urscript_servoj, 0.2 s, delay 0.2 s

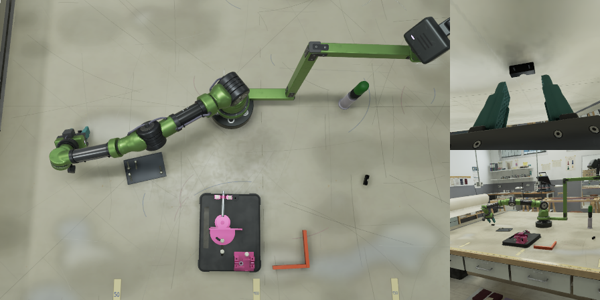R joints 52 75 -48 41 -19 95 70, 107 -569 48, -60 -8 -80, 14 -99 0, 48. Camera 417 -34 1364, -18 1 -98, 0 100 1
servoj([0.9037, 1.3174, -0.8379, 0.7109, -0.3258, 1.6652, 1.2172])
rq_move(126)

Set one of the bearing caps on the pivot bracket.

servoj([0.8983, 1.3327, -0.8332, 0.7401, -0.3117, 1.6188, 1.2467])
